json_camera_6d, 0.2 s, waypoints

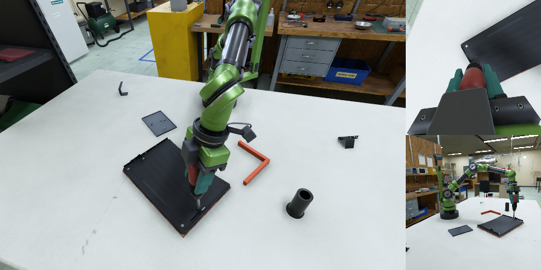R -15 103 445, -21 79 58, -47 -60 65, 41. Camera 542, -2 -73 -69
{"arm": {"position": [-0.015, 0.103, 0.445], "rotation": [-0.858, 0.134, -0.496, -0.468, -0.602, 0.647], "gripper": 0.041}}

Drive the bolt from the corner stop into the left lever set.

{"arm": {"position": [-0.015, 0.101, 0.444], "rotation": [-0.858, 0.137, -0.495, -0.468, -0.604, 0.645], "gripper": 0.031}}
